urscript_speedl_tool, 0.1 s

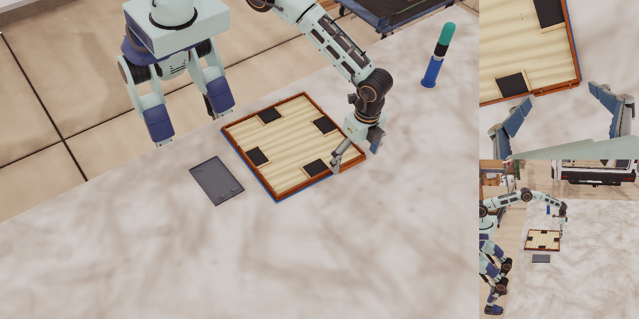R 310 1067 858, 0 100 0, 86 0 51, 128. Base. Camera 1099, -1 78 63, 100 1 0

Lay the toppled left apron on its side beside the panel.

speedl(in_tool([-0.004, -0.002, 0.010, 0.00, 0.00, 0.00]), a=5)
rq_move(13)
set_base([0.000, 0.000, 0.00])
